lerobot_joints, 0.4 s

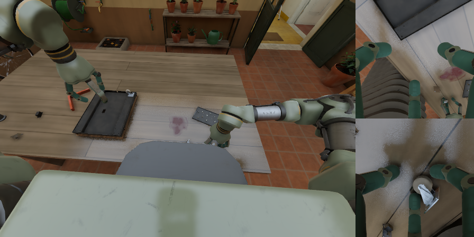R joints 74 42 -105 131 -144 95 65, 332 -167 776, 0 0 -100, -100 1 0, 47, tips 0 -32 147, 28 16 147, -27 15 147. L joints 103 67 -87 120 -121 124 10, 392 338 1020, 0 0 -100, 100 -1 0, 69, tips 0 43 147, 37 -21 146, -37 -21 146. Torso joints 339. Base. Camera 94 6 1359, 53 4 -85, 7 -100 0
{"right_j1.pos": 74.3, "right_j2.pos": 42.0, "right_j3.pos": -104.8, "right_j4.pos": 131.3, "right_j5.pos": -144.5, "right_j6.pos": 95.1, "right_j7.pos": 65.2, "right_grip.pos": 33, "right_thumb_x.pos": 0.0, "right_thumb_y.pos": -31.5, "right_thumb_z.pos": 146.5, "right_index_x.pos": 27.5, "right_index_y.pos": 15.8, "right_index_z.pos": 147.0, "right_middle_x.pos": -27.2, "right_middle_y.pos": 15.5, "right_middle_z.pos": 146.9, "left_j1.pos": 103.2, "left_j2.pos": 67.3, "left_j3.pos": -87.4, "left_j4.pos": 120.2, "left_j5.pos": -121.3, "left_j6.pos": 124.3, "left_j7.pos": 10.1, "left_grip.pos": 49, "left_thumb_x.pos": 0.0, "left_thumb_y.pos": 42.6, "left_thumb_z.pos": 146.6, "left_index_x.pos": 37.0, "left_index_y.pos": -21.5, "left_index_z.pos": 146.3, "left_middle_x.pos": -36.7, "left_middle_y.pos": -21.4, "left_middle_z.pos": 146.3, "t1.pos": 339.0, "forward.pos": 0.0, "left.pos": 0.0, "turn_left.pos": 0.0}

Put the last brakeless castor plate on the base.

{"right_j1.pos": 74.3, "right_j2.pos": 42.0, "right_j3.pos": -104.8, "right_j4.pos": 131.3, "right_j5.pos": -144.5, "right_j6.pos": 95.1, "right_j7.pos": 65.2, "right_grip.pos": 27, "right_thumb_x.pos": 0.0, "right_thumb_y.pos": -29.2, "right_thumb_z.pos": 146.5, "right_index_x.pos": 24.1, "right_index_y.pos": 14.0, "right_index_z.pos": 146.0, "right_middle_x.pos": -23.7, "right_middle_y.pos": 13.7, "right_middle_z.pos": 145.9, "left_j1.pos": 103.2, "left_j2.pos": 67.3, "left_j3.pos": -87.4, "left_j4.pos": 120.2, "left_j5.pos": -121.4, "left_j6.pos": 124.3, "left_j7.pos": 10.2, "left_grip.pos": 49, "left_thumb_x.pos": 0.0, "left_thumb_y.pos": 42.9, "left_thumb_z.pos": 146.7, "left_index_x.pos": 37.3, "left_index_y.pos": -21.7, "left_index_z.pos": 146.3, "left_middle_x.pos": -37.0, "left_middle_y.pos": -21.6, "left_middle_z.pos": 146.4, "t1.pos": 339.0, "forward.pos": 0.0, "left.pos": 0.1, "turn_left.pos": 0.0}
